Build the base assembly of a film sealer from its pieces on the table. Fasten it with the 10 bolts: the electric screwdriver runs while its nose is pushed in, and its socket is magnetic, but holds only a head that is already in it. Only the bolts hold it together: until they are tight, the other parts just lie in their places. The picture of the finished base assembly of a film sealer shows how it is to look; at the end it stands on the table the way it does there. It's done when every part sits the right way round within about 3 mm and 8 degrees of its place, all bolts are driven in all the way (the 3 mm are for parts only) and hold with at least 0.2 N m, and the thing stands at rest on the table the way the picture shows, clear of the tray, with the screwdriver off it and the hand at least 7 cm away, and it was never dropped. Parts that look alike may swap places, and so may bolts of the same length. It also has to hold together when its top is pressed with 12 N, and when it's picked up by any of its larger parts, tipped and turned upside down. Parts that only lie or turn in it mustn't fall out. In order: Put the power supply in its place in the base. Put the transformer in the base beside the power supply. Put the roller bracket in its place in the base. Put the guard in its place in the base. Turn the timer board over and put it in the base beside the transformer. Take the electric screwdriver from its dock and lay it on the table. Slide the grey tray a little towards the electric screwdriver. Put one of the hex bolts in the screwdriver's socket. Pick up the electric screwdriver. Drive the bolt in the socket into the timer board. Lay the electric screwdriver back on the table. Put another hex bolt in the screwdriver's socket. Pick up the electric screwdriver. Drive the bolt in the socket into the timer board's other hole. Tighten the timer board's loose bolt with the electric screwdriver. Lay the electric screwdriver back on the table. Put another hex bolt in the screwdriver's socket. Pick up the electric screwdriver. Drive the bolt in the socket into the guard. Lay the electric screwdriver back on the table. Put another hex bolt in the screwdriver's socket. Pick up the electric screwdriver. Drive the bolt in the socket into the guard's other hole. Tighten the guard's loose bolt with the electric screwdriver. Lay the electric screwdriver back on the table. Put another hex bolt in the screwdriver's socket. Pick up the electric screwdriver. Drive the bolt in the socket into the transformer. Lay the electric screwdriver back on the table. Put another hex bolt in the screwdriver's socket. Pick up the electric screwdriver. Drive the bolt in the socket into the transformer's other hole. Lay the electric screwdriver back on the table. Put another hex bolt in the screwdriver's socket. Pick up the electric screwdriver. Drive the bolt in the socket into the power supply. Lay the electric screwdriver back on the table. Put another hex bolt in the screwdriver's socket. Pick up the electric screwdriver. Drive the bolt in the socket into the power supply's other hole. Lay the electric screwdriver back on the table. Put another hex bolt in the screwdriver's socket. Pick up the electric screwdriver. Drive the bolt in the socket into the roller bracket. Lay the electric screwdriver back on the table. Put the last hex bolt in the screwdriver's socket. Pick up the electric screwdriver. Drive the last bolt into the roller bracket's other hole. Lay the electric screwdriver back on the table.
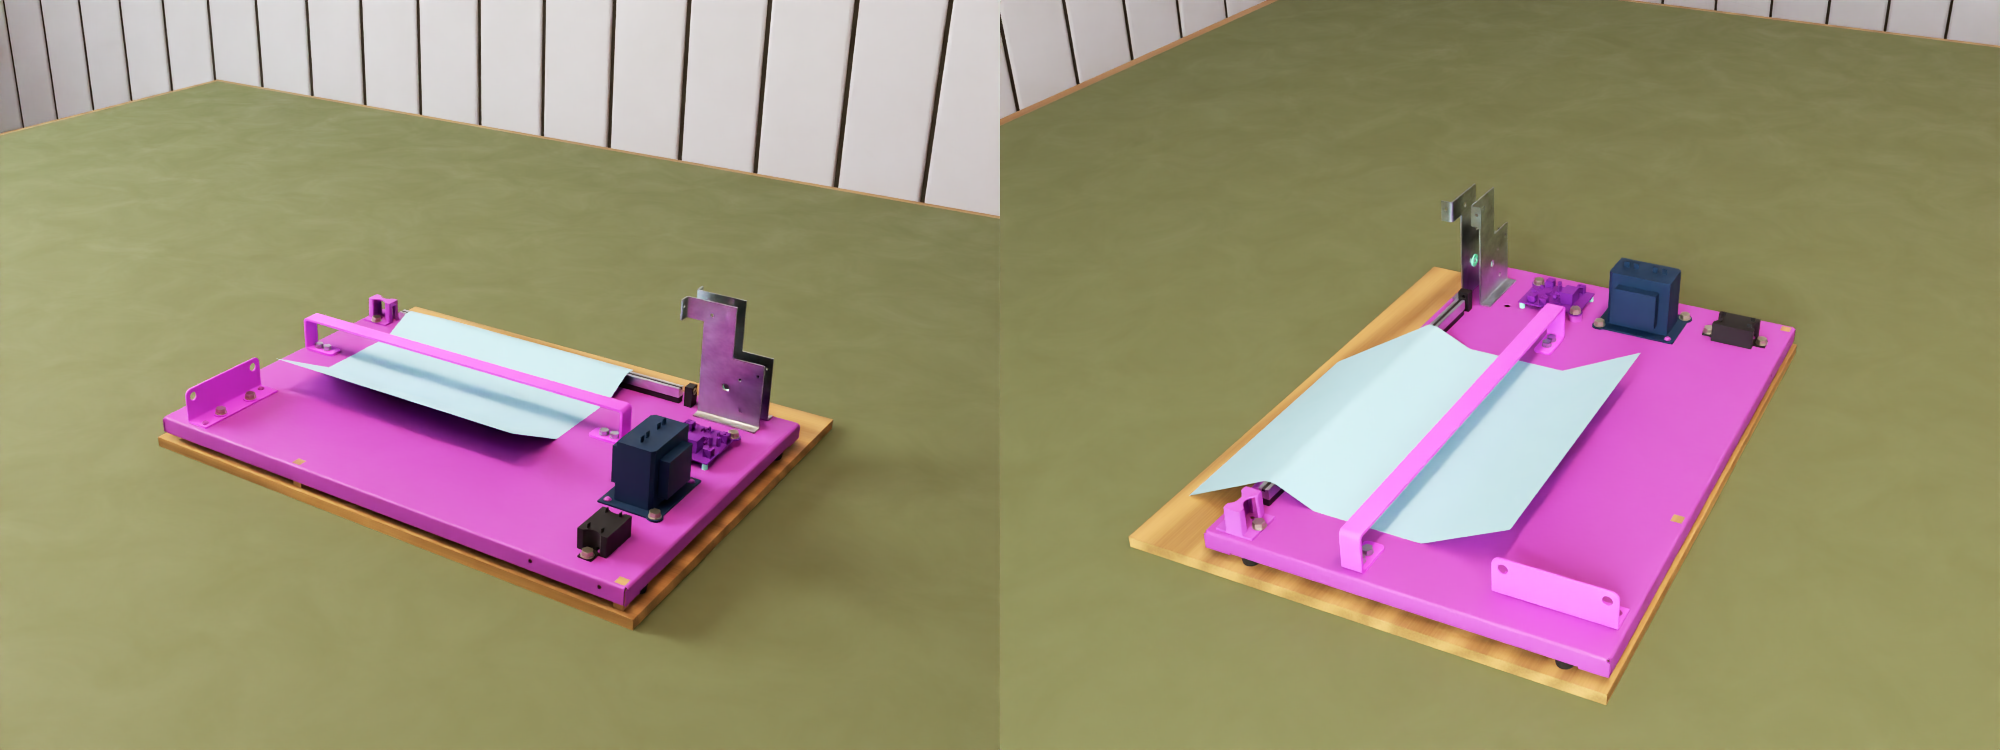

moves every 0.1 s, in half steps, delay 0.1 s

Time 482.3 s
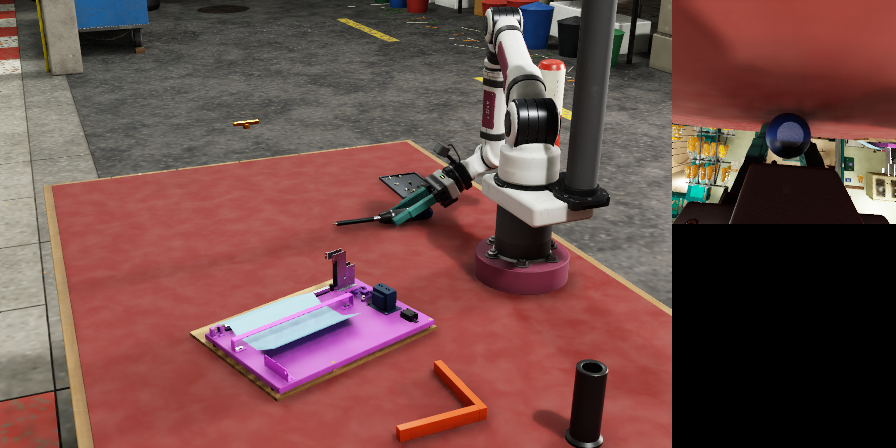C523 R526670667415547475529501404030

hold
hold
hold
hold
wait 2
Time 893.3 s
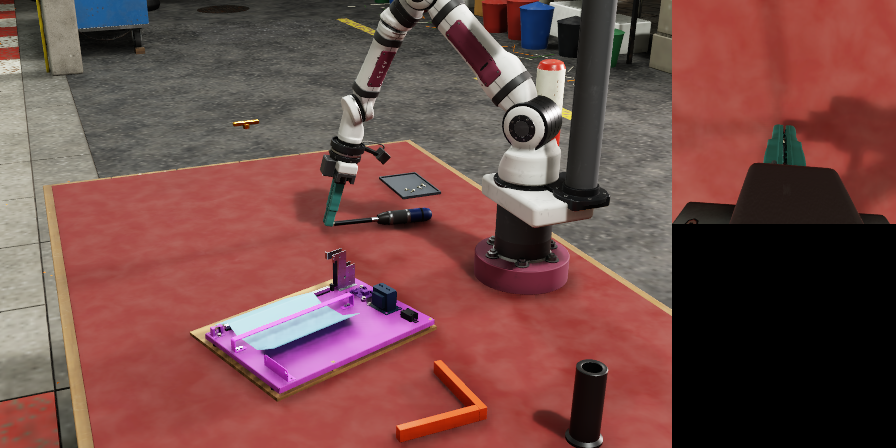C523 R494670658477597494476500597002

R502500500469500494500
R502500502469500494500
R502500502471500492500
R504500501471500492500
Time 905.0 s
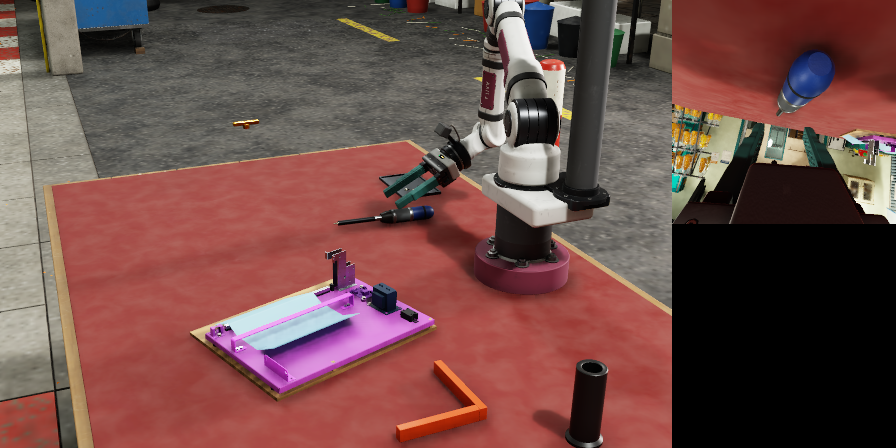C523 R527660667416546472535506406047

R507510504489512496500
R504504503495506497500
hold
hold
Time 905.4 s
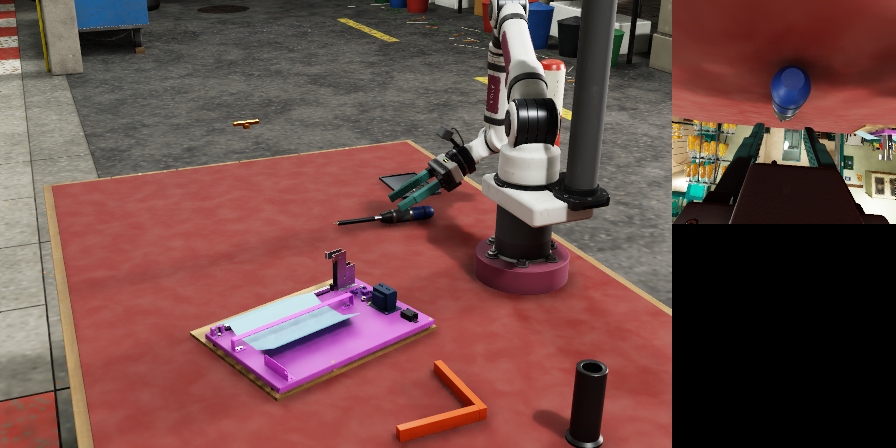C523 R528662668416547474529500404047

R500500500500500500500
hold
hold
hold
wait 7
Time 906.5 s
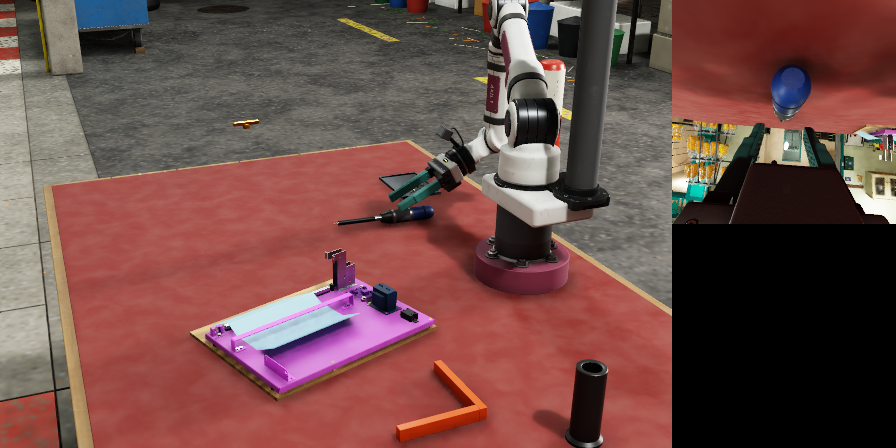C523 R528662668416547474529500404047

hold
hold
hold
hold
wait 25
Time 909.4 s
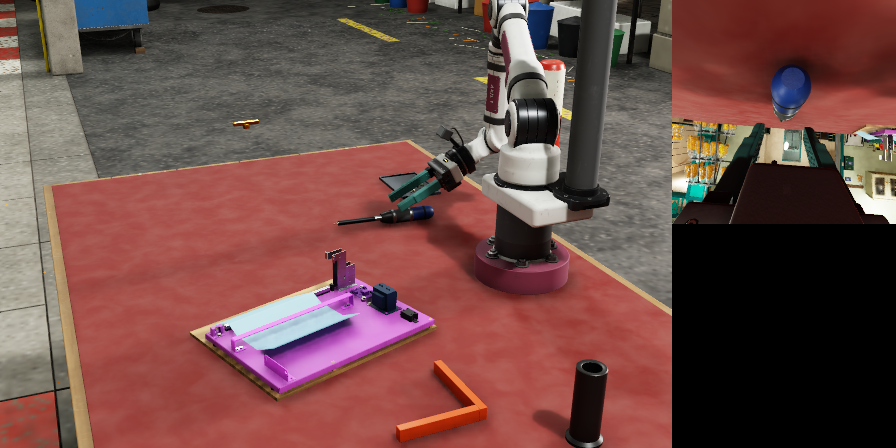C523 R528662668416547474529500404047

hold
R500502498
R500504498
R500510500
R498518502
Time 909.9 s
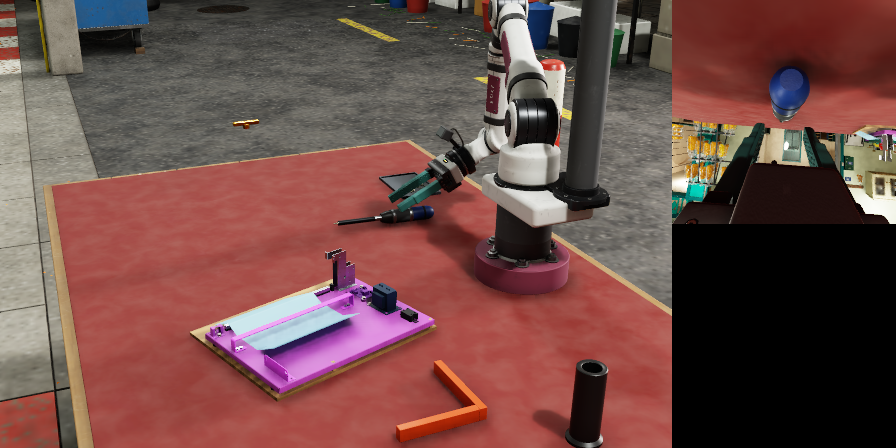C523 R528663668416547474529500404047

R498524502
R498526502
R498524500500502500503
R498520500
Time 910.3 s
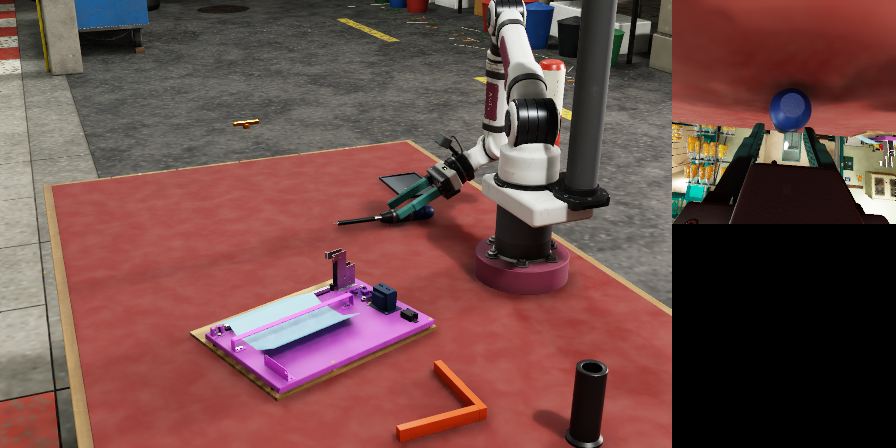C523 R527667668415547474529500404047

R500516500500500500496
R502512500
hold
hold
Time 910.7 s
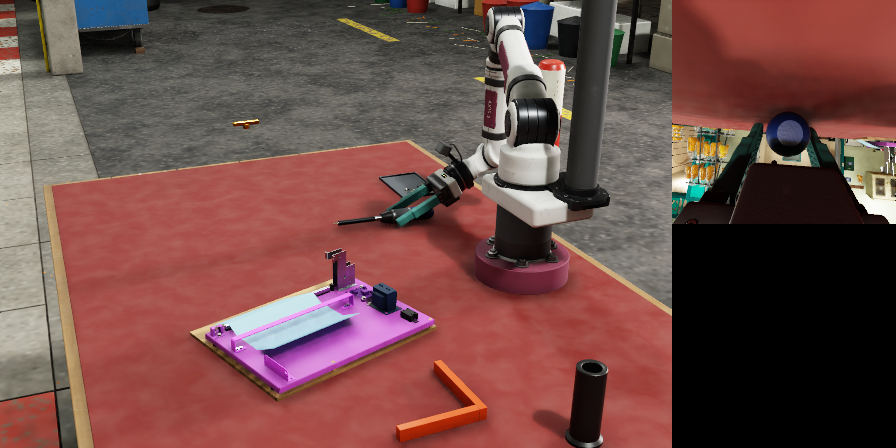C523 R527671668415547474529500404043

R500500500500500498460
R500500500500500500460
R500500500500500500470
hold
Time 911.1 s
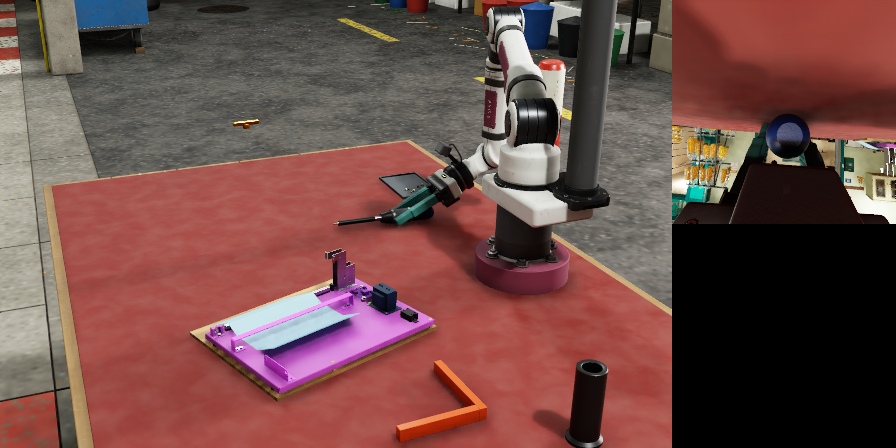C523 R527671668415547474529500404030

hold
hold
hold
hold
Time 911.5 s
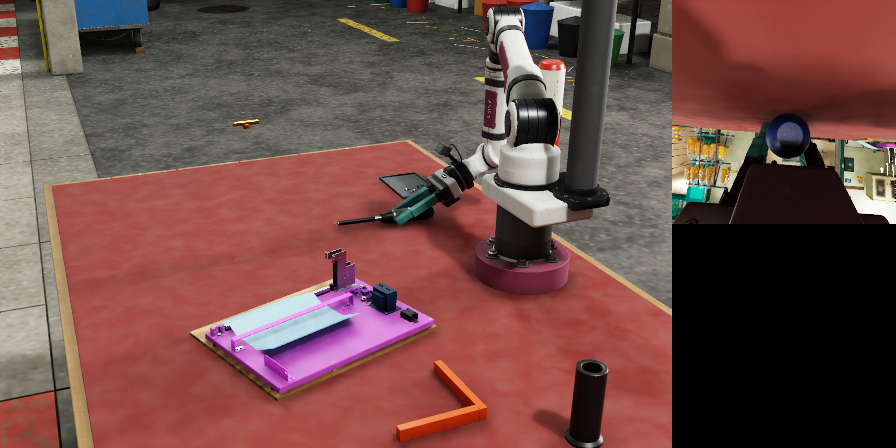C523 R527671668416547474529500404030

hold
hold
hold
hold
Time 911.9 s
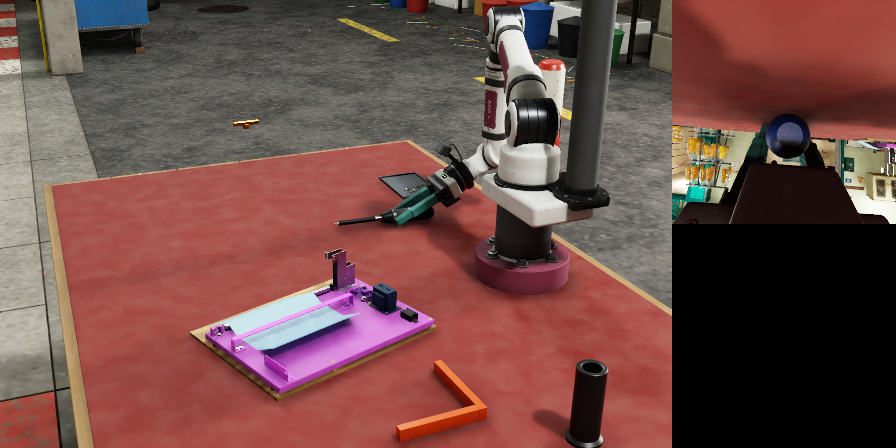C523 R527671668416547475529500404030

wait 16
R500498500
R500494500
R498486498
R499480496
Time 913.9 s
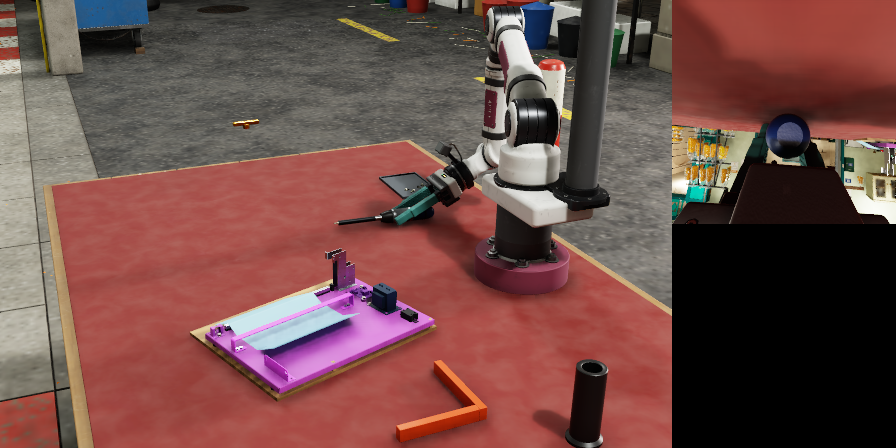C523 R527670668416547475529500404030

R500472488500496498500
R497464473499490496500
R493460456498486491500
R490460439497480487500
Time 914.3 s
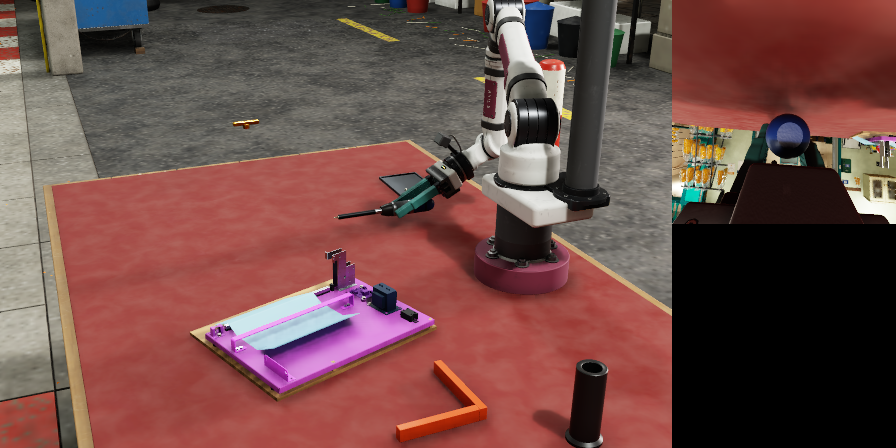C523 R527664664418550471533499406030

R487456424497474483500
R488454412499468477500
R490452402500464471500
R494454401503462468500
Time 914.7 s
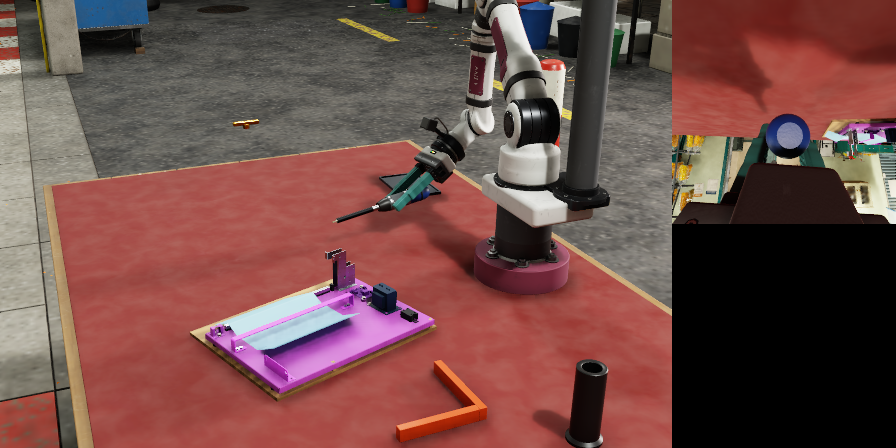C523 R524654647434562456550492414030

R495458405505462464500
R494458411510464461500
R493458417514466462500
R494460419518468463500
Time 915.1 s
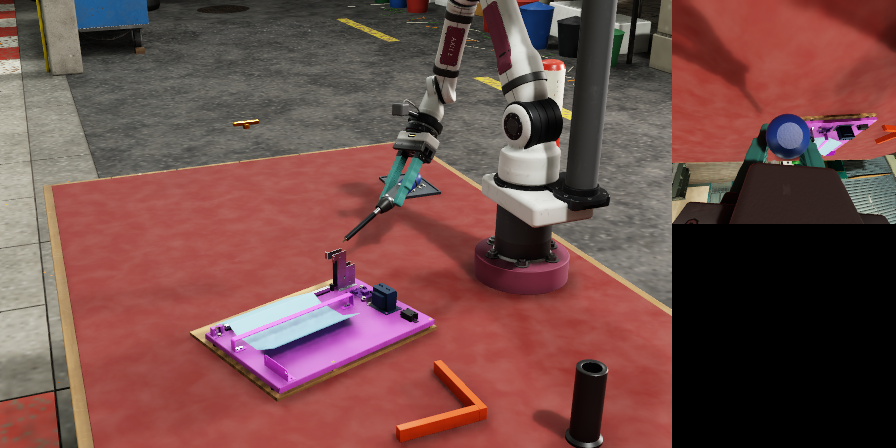C523 R523646627468579449567481428030

R497464424522468464500
R501466425528470465500
R504468423531474468500
R506466422535474470500
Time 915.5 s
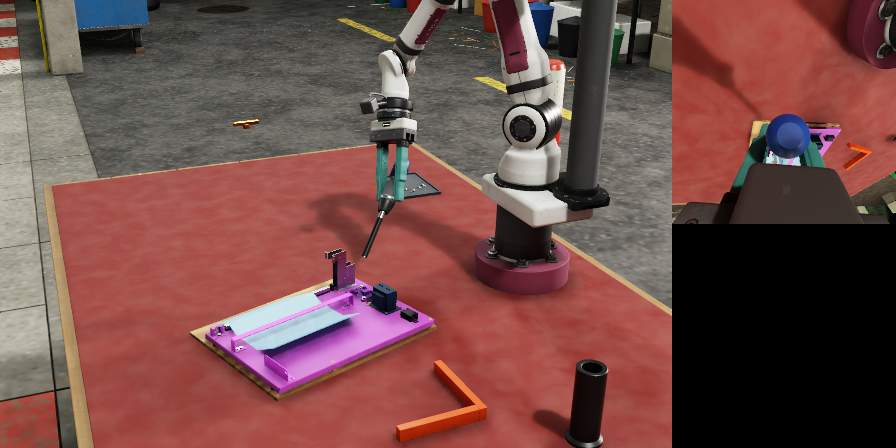C523 R523638608505594466576474440030

R506466420538474473500
R505466417541476478500
R503466415542478482500
R504466413543478488500
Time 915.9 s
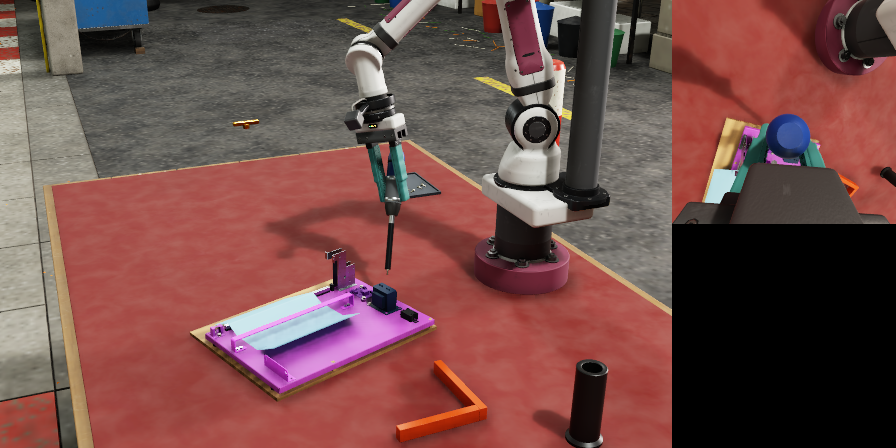C523 R524632593523597495581478446030

R506468413542478494500
R506472413539480500500
R504478419532484503500
R504490429526488503500
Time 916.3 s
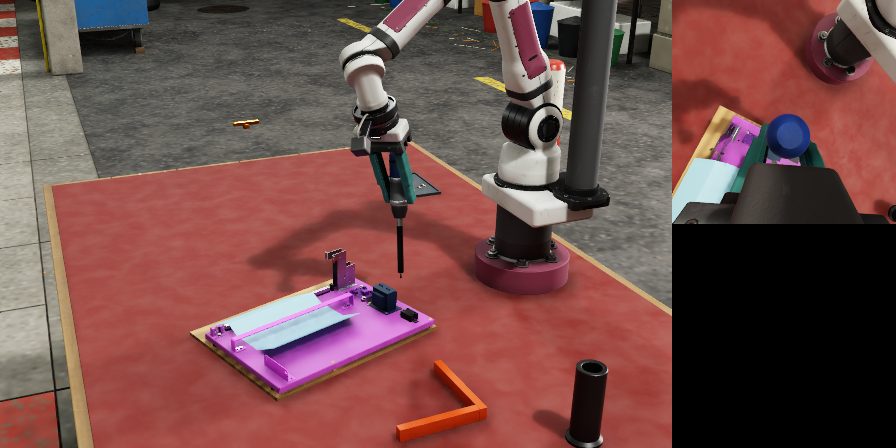C523 R525625575524592530589491455030

R503504444518490504500
R500516459511494504500
R497522473505496503500
R499526487
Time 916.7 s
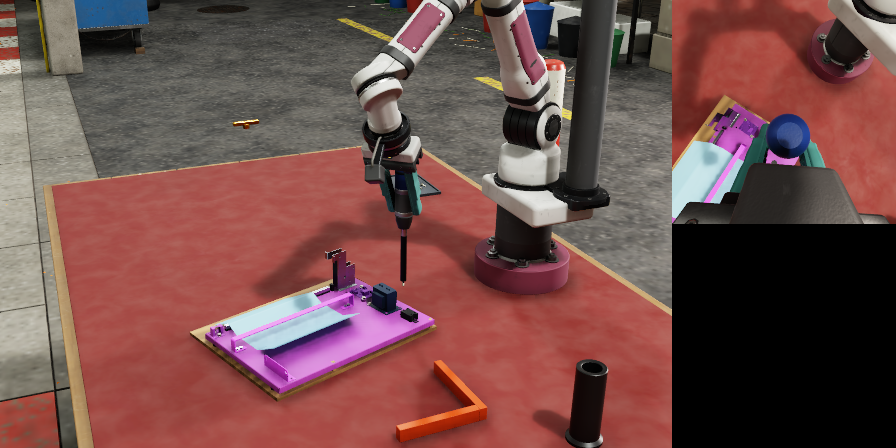C523 R526627565519588543591500459030

R501524496500500500500
R500518500
R500512500
hold
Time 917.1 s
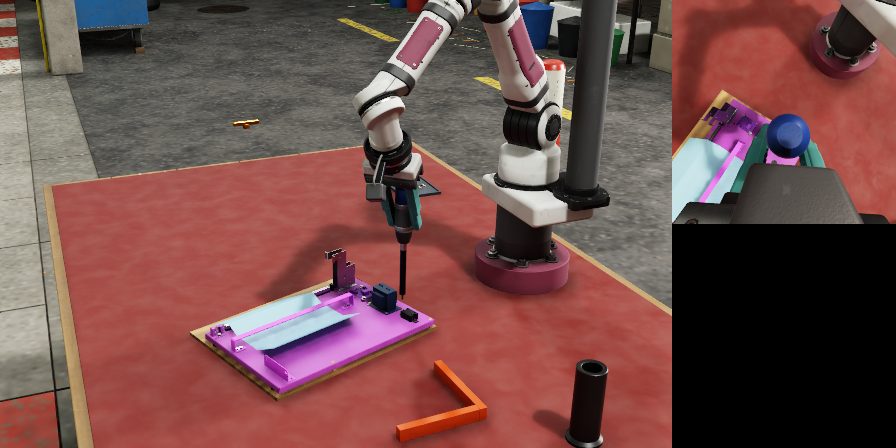C523 R526632564519588543592500460030

hold
hold
hold
hold
hold
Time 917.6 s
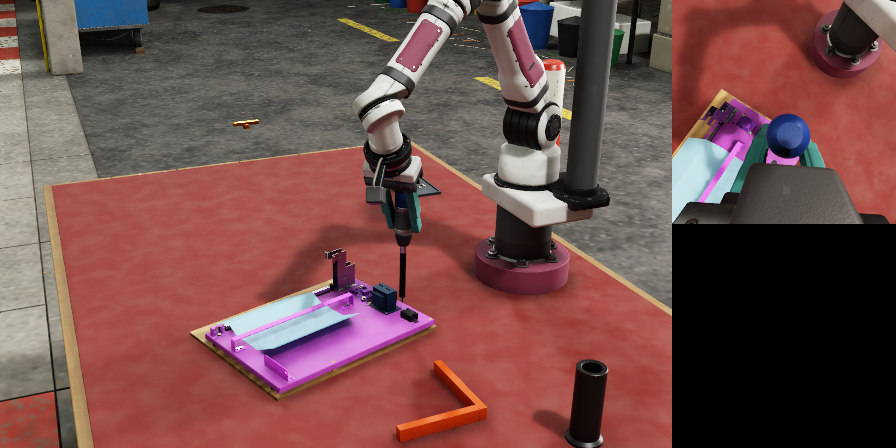C523 R526632564519588543592500460030

hold
hold
hold
hold
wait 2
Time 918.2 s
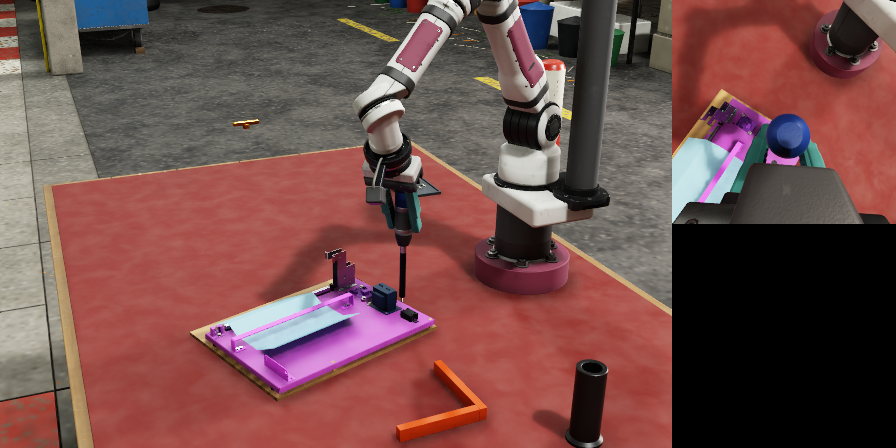C523 R526632564519588543592500460030

hold
hold
hold
hold
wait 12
